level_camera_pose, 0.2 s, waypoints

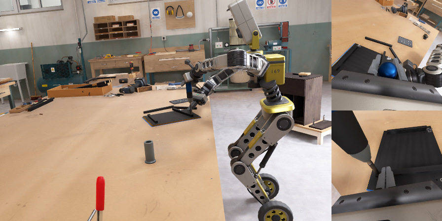R 108 475 1746, -67 57 -47, -58 0 82, 1. L 92 311 1745, -42 51 75, 86 -3 50, 34. Base. Camera 521, -2 26 97, 100 8 0
R527619687433557453442500582001 L523578686458551575586497550034 B500500500

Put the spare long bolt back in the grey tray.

R527620687433557453442500582005 L523578686457552574586499550000
